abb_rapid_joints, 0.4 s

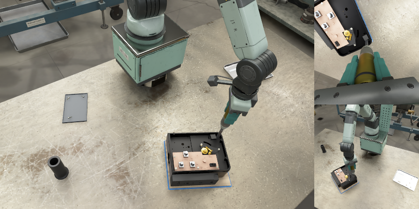R joints 9 34 13 105 -7 42 -37, 472 -11 220, -1 5 -100, -70 71 4, 33. Camera 662 -489 829, -46 40 -80, 57 82 8
MoveAbsJ [8.8,34.3,13.1,105.4,-7.0,41.6,-37.3], vmax, fine, tool0;
g_MoveTo 33.2;

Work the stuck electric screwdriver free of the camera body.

MoveAbsJ [8.2,34.3,12.6,105.1,-7.6,42.3,-36.6], vmax, fine, tool0;
g_MoveTo 23.4;
